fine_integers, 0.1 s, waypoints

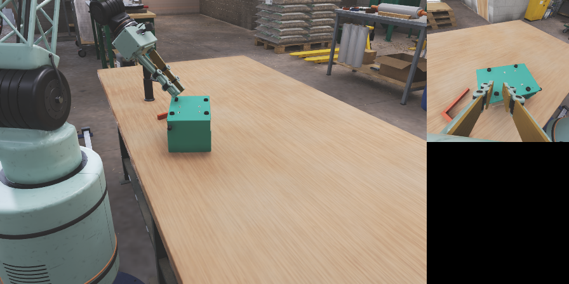R 448 -262 169, -19 -65 -73, -96 27 1, 28. Base. Camera -652 -447 538, 89 4 -46, 5 -100 0
44834,-26215,16888,14967,-19750,5832,2843,0,0,0

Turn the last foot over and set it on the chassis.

44657,-26786,17125,16338,-21600,4221,3342,-30,-14,1
